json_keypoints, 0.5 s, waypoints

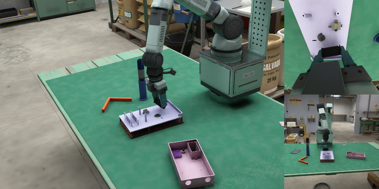R 405 -20 91, -11 -1 -99, 4 -100 0, 57. Camera 1069 1182 854, -38 -80 -46, -88 46 -8
{"arm": {"points": [419.0, -19.3, 210.7, 403.6, 18.4, 91.4, 406.8, -58.3, 91.5]}}

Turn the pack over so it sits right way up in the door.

{"arm": {"points": [437.2, -3.6, 205.0, 387.8, 9.1, 91.4, 417.3, -50.8, 91.5]}}
